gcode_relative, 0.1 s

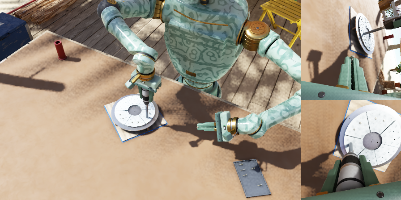R 537 -45 175, 0 1 -100, 1 -100 -1, 33. L 505 194 97, 16 -88 -45, -53 -46 71, 2. Base. Camera 1157 340 976, -57 -34 -75, -51 86 0

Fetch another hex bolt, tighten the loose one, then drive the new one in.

T1 G91 G1 X0.0 Y0.0 Z0.0 A0.0 B0.0 C0.0 S22.6
T2 G91 G1 X-3.1 Y-6.7 Z1.8 A-0.6 B-3.3 C-1.3 S5.3
